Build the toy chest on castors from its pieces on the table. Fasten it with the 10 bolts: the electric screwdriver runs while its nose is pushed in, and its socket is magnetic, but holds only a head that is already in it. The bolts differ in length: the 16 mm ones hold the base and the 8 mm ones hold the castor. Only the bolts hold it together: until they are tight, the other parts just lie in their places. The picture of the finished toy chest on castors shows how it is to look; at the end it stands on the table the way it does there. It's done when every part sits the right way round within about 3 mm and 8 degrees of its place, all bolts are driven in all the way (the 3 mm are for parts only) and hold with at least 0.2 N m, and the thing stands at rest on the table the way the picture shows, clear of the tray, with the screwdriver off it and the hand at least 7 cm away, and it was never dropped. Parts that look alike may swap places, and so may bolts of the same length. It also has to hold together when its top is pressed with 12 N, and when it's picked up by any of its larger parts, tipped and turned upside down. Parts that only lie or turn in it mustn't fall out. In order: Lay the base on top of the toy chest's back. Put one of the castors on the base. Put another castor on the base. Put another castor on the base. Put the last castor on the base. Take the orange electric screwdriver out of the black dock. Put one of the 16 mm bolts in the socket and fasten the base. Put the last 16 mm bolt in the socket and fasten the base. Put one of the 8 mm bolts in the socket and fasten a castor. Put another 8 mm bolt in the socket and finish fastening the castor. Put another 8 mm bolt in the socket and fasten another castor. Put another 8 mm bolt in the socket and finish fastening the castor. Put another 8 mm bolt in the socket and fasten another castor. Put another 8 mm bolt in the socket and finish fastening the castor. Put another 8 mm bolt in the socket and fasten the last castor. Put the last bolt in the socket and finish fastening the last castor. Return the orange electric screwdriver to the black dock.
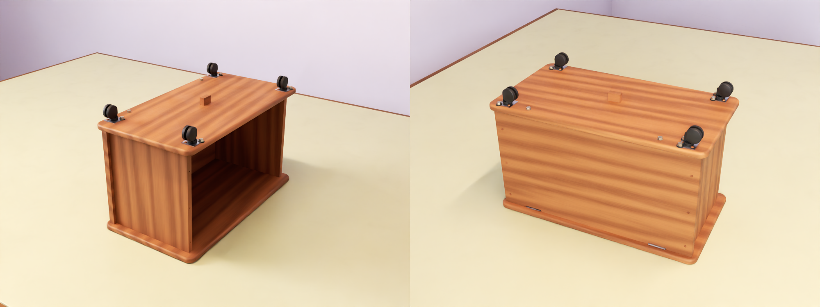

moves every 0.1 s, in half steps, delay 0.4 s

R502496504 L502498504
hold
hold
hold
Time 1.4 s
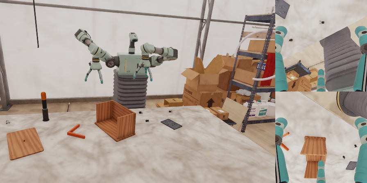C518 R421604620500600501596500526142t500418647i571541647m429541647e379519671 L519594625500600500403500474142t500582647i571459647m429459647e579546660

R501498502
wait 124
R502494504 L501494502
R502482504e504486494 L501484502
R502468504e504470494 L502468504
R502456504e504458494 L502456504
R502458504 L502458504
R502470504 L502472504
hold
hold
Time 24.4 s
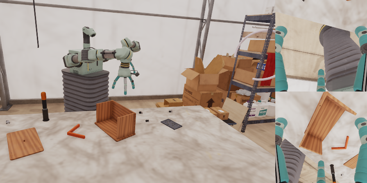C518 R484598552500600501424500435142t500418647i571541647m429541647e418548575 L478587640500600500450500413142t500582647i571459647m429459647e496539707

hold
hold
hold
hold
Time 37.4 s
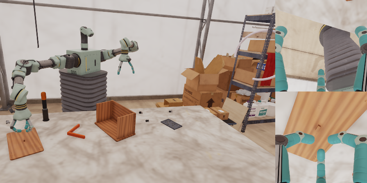C518 R338658499500600501576500565030t500477633i520512633m480511633e312573560 L476587640500600500452500412142t500582647i571459647m429459647e492540708

R494496500499400498500
R494496500499400498500
R496496500500400500500
R496496500500400500500
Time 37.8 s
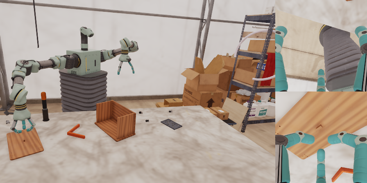C518 R338658499499600501544499590030t500477633i520512633m480511633e313573560 L476587640500600500452500412142t500582647i571459647m429459647e492540708

R497496499500400500500
R496496500500398500500
R496496500498398501500
R496496502498398501500
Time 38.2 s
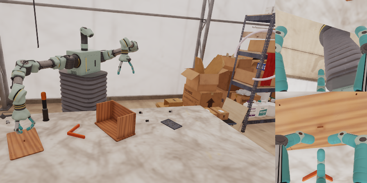C518 R337658498500600501494499600030t500477633i520512633m480511633e312573560 L476587640500600500452500412142t500582647i571459647m429459647e491540708

R494496502500400500500
R494496502500400500500
R496496500500400500500
R496498500500400500500
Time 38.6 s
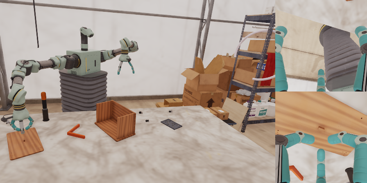C518 R336658498500600501445499583030t500477633i520512633m480511633e313573559 L476587640500600500452500412142t500582647i571459647m429459647e491540708

R496498500500400500500
R496496500500400500500
R496496500499398498500
R496494500500398500500
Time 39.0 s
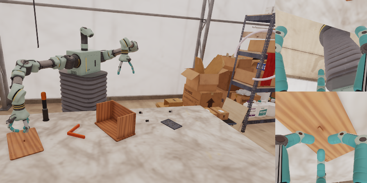C518 R336658498500600500410500545030t500477633i520512633m480511633e313572559 L476587640500600500452500412142t500582647i571459647m429459647e491540708

R496496500500404500500e504510498
R496496500500412500500
R496496502500426500500
R496494502500444500500
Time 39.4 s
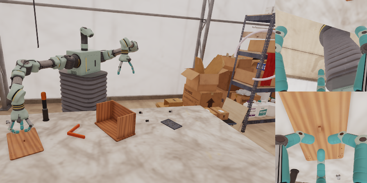C518 R335658497500600500400500494030t500477633i520512633m480511633e313572559 L476587640500600500452500412142t500582647i571459647m429459647e491540708

R497496503500462500500
hold
hold
hold
